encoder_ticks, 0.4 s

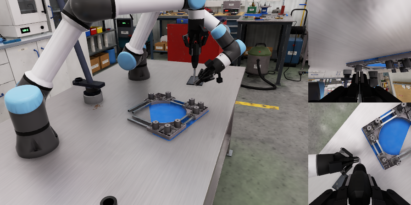R joints 46 40 49 90 90 93, 495 228 1014, 0 1 -100, -73 -68 -1, 34. L joints -8 30 97 76 64 20, 513 244 843, -62 -53 -58, 65 -76 0, 2. Camera 791 -895 1283, -39 81 -43, 91 41 -4
2573,2504,2608,3070,3067,3106,34,1957,2388,3146,2911,2780,2275,2

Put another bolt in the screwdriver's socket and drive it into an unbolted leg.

2572,2508,2601,3065,3064,2739,25,1957,2388,3146,2911,2780,2275,0
